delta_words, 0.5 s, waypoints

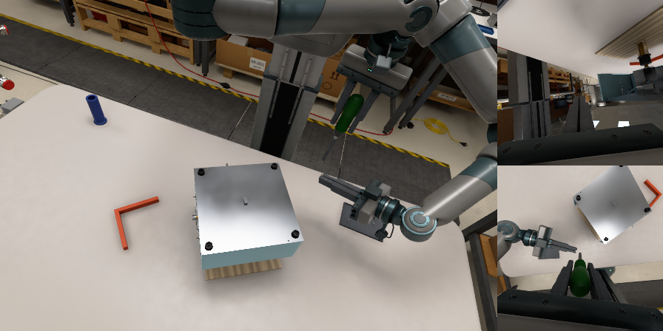R 285 417 493, -1 100 1, -83 -1 55, 35. L 308 628 478, -69 29 66, -70 0 -72, 2. Base. Camera 805, 10 77 63, 99 -13 0

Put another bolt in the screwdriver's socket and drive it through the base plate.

R right 2 down 7 away 1 tipaway 0 close 10 L left 19 up 24 away 2 tipaway 4 tipleft 3 close 1 B500500500
